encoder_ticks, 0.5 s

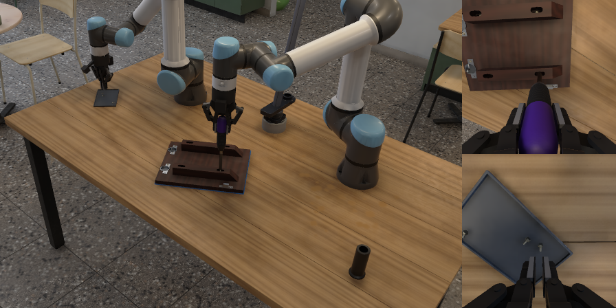R joints -72 1 138 139 90 109, 302 -721 812, 0 0 -100, 0 -100 0, 8. L joints 28 1 107 108 89 58, 419 70 992, 1 -1 -100, -50 87 -1, 31. Camera 1465 943 1866, -63 -50 -59, -64 77 4
1234,2056,3624,3632,3069,3285,8,2372,2056,3263,3281,3065,2712,31

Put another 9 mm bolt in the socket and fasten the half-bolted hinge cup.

1234,2056,3624,3633,3069,3285,9,2372,2059,3270,3291,3065,2712,21
